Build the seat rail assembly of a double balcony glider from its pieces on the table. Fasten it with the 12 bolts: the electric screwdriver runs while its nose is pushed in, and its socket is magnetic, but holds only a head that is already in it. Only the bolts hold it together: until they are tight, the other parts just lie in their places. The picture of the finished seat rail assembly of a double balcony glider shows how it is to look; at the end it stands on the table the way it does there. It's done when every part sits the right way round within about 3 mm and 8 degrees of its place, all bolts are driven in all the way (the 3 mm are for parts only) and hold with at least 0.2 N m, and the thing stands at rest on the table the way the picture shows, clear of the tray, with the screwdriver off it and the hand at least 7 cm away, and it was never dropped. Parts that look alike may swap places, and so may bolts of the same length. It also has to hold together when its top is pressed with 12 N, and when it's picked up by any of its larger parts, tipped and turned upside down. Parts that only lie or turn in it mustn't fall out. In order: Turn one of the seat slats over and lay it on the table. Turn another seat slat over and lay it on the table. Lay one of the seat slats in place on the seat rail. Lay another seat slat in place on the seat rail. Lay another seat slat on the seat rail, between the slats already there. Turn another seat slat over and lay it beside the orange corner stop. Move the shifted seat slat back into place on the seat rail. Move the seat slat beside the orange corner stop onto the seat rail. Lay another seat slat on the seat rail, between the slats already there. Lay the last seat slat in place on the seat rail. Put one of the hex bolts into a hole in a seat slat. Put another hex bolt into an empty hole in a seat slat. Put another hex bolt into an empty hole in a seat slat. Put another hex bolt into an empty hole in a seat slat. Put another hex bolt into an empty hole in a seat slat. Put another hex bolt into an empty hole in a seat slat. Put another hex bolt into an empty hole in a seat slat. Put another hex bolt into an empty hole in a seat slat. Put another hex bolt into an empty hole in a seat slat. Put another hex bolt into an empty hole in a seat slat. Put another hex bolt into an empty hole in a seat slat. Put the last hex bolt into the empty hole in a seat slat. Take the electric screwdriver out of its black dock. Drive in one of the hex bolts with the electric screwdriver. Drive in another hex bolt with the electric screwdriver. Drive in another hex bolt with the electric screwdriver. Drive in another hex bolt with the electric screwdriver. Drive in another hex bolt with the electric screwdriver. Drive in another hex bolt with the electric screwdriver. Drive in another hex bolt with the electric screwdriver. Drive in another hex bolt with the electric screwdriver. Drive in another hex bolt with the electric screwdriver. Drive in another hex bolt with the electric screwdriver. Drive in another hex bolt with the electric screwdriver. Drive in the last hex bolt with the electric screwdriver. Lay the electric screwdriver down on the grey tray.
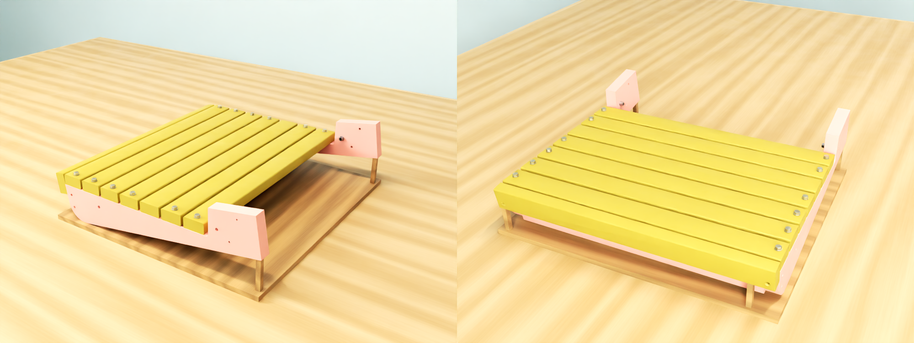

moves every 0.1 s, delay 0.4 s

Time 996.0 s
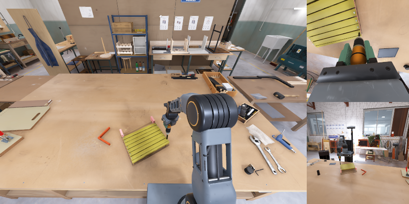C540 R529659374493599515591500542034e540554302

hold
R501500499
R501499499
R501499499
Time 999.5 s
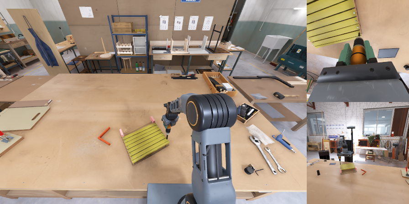C540 R529660374493599516591500542034e540555303

hold
R500503499
hold
R500503499
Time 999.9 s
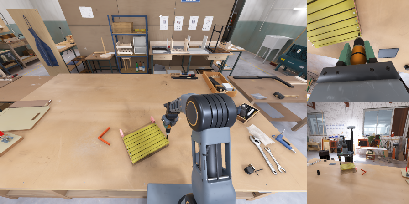C540 R529660374493599516591500542034e540555303

hold
hold
hold
R501503500
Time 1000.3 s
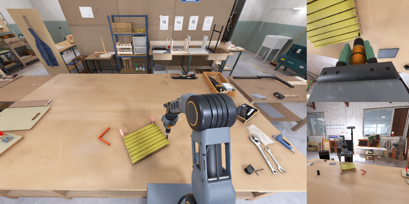C540 R529660374493598516591499542034e540555303

hold
R500503500
hold
hold
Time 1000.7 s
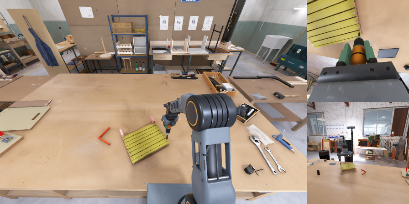C540 R529660374493598516591499542034e540555303

hold
R501503500
hold
R500503500
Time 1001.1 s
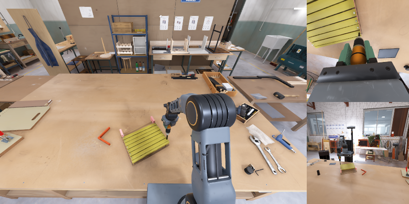C540 R529660374493599516591499542034e540555303

R500503500
hold
hold
R500503500
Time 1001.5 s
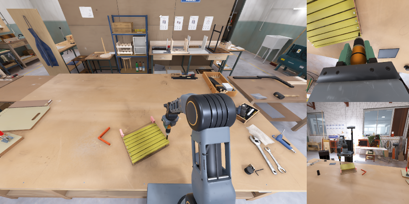C540 R529661374493599516591500542034e540555303

hold
R500503500
hold
R501503500
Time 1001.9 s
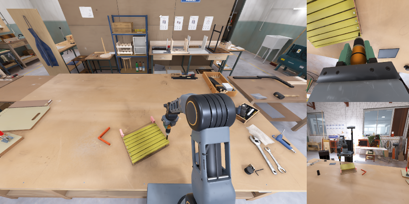C540 R529661374493599516591500542034e540555303

hold
hold
R500503500
hold
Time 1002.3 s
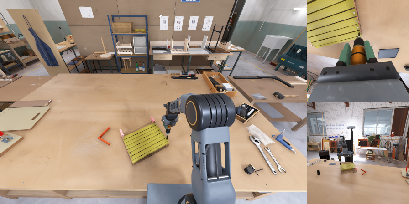C540 R529661374493599515591500542034e540555304

R500503500
hold
hold
R501503499
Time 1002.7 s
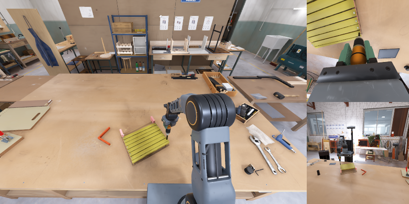C540 R529661374493599515591500542034e540555304

hold
R500503500
R500504500
hold
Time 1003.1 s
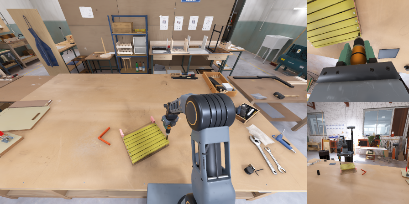C540 R529661374493599515591500542034e540555304

hold
hold
hold
R500504500
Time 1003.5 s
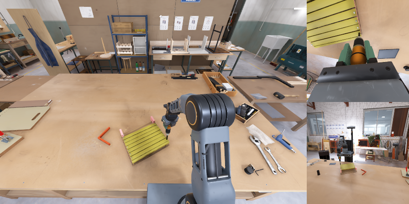C540 R529662374493599515590500543034e540555304

hold
R500504500
R500504500
hold
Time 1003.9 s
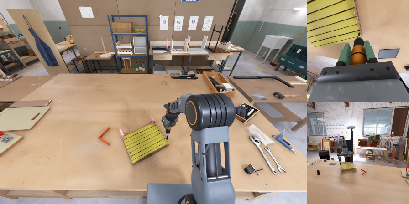C540 R529662374493599516591500542034e540555304

R500504500
R500505500
hold
R500499500
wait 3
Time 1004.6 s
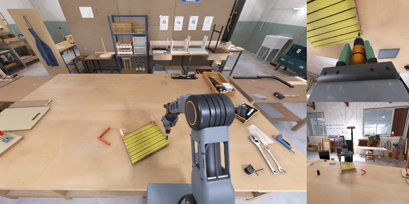C540 R529662374493599515591500542034e540556304

hold
hold
hold
R500501499
R500499499
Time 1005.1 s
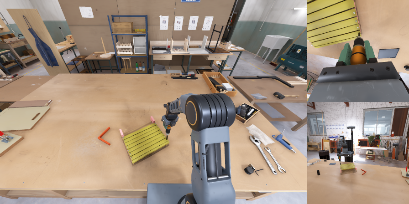C540 R529661374493599515591500542034e540555304

hold
R500500500
hold
hold
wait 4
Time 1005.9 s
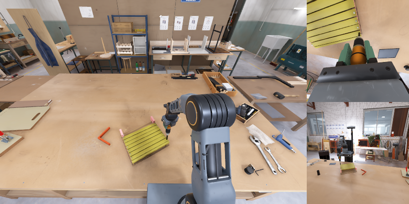C540 R529661374493599516591499542034e540555303

hold
hold
hold
hold
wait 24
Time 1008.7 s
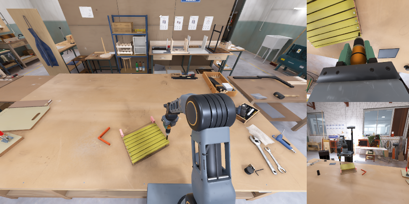C540 R529661374493599516591499542034e540555303

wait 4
R500499500
R500497500
R497493498500499500500
R491489494500497500500
R482488488499495501500
R474491483500492500500
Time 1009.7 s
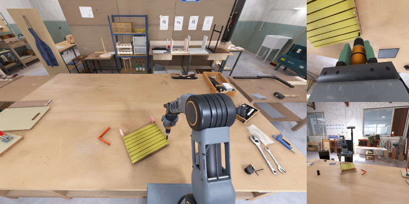C540 R529661374493599516591499542034e540555303

R467493480500489500500
R464495478500487500500
R462496477499487500500
R462497477499488500500
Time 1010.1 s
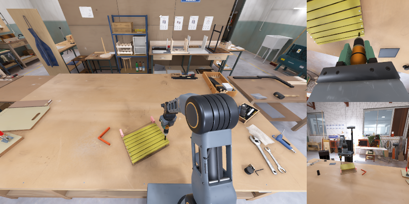C540 R522657369492599515587499549034e538552298

R461496477500488500500
R459495476500487500500
R459495475500487501500
R460497475500487501500
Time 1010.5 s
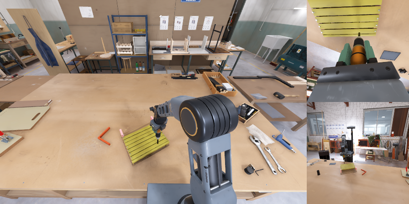C540 R506656359490599513576499565034e533550293

R461498475499487500500
R460499476499487500500
R462500477500488500500
R465501479500490500500
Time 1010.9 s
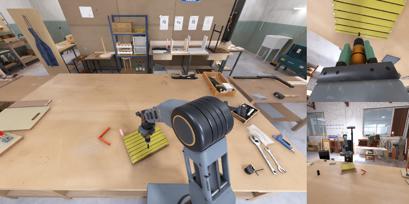C540 R488654349487599511563499578034e528549289

R472502483500493500500
R481502488500495501500
R490501493
R496500497
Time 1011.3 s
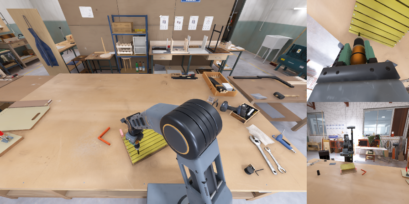C540 R472655339486599508548499588034e521550287

hold
hold
hold
hold
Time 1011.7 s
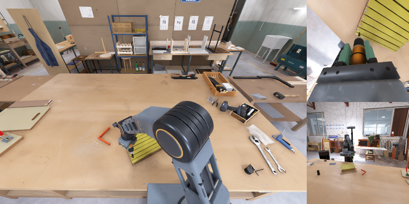C540 R466656335485599508544500590034e519551286

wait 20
R500499500
R497501501
R495502501500500499500
R495503501
R496503501
R498502501
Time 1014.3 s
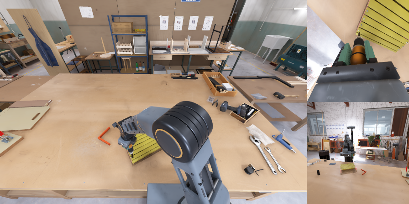C540 R465656336485599508544500590034e518551286

R499501500
R500501499
R500501499
R500501499
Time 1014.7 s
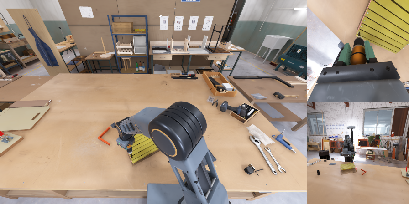C540 R464658336486599508544499590034e517552287

R500501500
R500502500
R500503500
R500504500
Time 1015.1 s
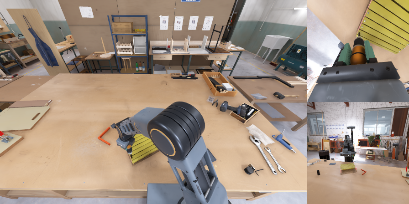C540 R463659336486599508544499590034e516553288

R501505500
hold
R501503500
R501501500
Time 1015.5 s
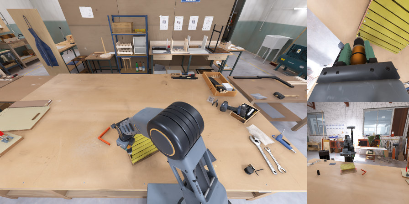C540 R463659336486599508544499590034e515553288

R501500499
R501500499
hold
hold
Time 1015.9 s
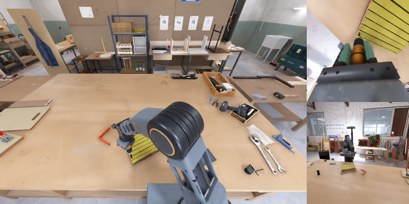C540 R463659336485599508544499590034e516553288

hold
hold
hold
hold
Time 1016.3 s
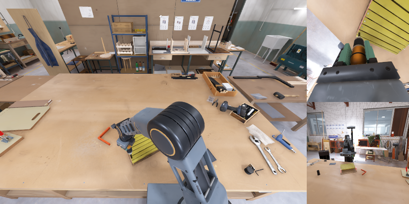C540 R463659336485599508544499590034e516553288

hold
hold
hold
hold
hold
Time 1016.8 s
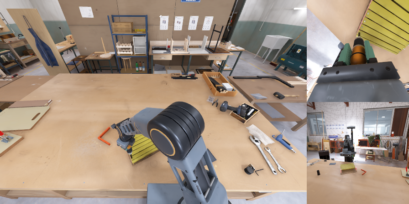C540 R463659336485599508544499590034e516553288

hold
hold
hold
hold
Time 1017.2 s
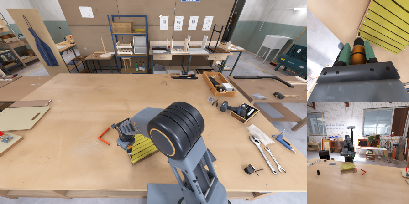C540 R463659336485599508544499590034e516553288

hold
hold
R501499500
hold
hold
R500499500
R500500500
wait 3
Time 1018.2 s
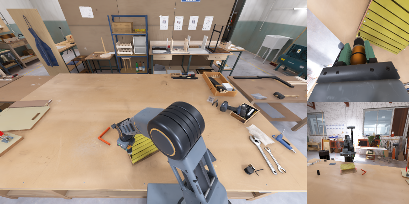C540 R464659336485599508544499590034e516553288

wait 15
R501501500
R500502500
R500503500
R500503500
R500503500
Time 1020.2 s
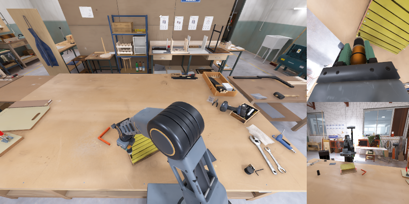C540 R463659336485599508544499590034e516553288

hold
hold
hold
hold
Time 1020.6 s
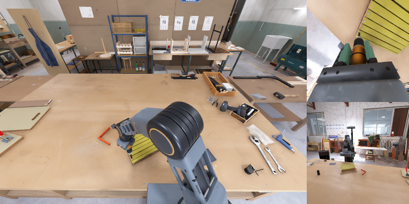C540 R463660336485599508544499590034e515553289

hold
R501503500
hold
R500504500
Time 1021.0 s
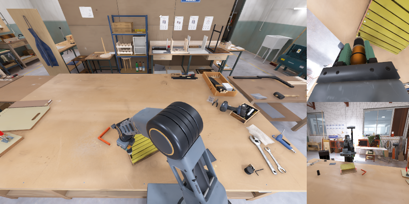C540 R463660336485599508544499590034e515553289

hold
hold
hold
hold
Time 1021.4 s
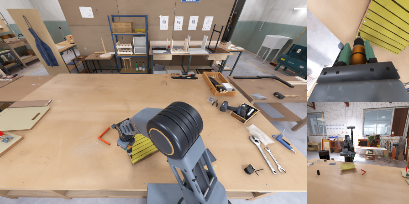C540 R463660336485599508544499590034e515554289

hold
hold
R501503500
hold
